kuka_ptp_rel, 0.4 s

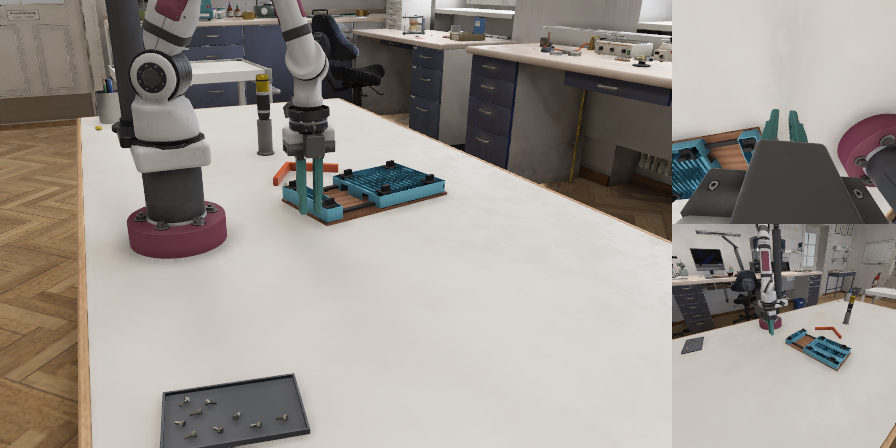R joints 27 18 144 -3 22 59, 214 -105 829, 1 2 -100, -100 7 -1, 14. Camera -107 -1009 1186, 35 86 -38, 93 -38 0

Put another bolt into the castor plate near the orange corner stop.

PTP_REL {A1 20.99, A2 1.50, A3 -2.80, A4 -0.29, A5 1.41, A6 -8.91}
GRIP(17.0)
